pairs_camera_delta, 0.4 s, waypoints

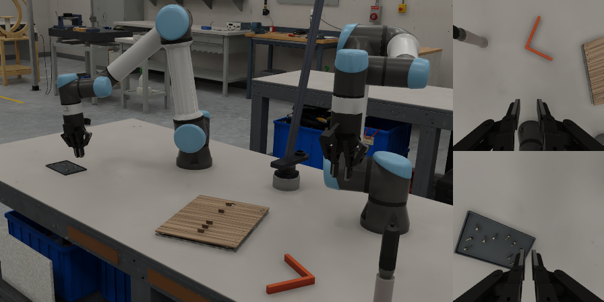R -574 0 2067, 9 96 26, 95 0 -31, 10. L 291 46 1344, -3 96 27, -75 -20 63, 28. Camera 698, 3 -96 -29

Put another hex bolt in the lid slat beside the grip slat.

R: position x=-71 y=+6 z=+47 rotation rx=+5.0 ry=+14.1 rz=+9.9 | L: position x=+0 y=+0 z=+0
